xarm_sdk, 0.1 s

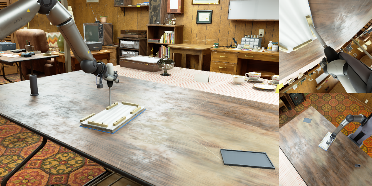R 634 -308 159, 83 -52 -20, 42 82 -39, 0, tips 31 55 86, 17 30 59, 4 28 61, -8 28 59. Base. Camera -294 -1114 438, 77 58 -27, 60 -80 1
arm.set_servo_cartesian([633.7, -307.6, 159.4, -116.8, 63.9, -146.8])
arm.set_gripper_position(0)
arm.move_thumb(31.3, 54.6, 85.7)
arm.move_index(16.6, 29.8, 59.3)
arm.move_middle(4.4, 27.9, 61.2)
arm.move_ring(-8.0, 27.7, 59.3)
base.move(0.0, 0.0, 0.0)

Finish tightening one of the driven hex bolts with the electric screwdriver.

arm.set_servo_cartesian([632.2, -306.6, 154.8, -117.0, 64.0, -147.0])
arm.move_thumb(28.9, 60.1, 82.1)
arm.move_index(17.5, 37.0, 45.4)
arm.move_middle(5.5, 36.0, 43.2)
arm.move_ring(-8.0, 34.7, 37.3)
base.move(-0.1, 0.3, 0.0)
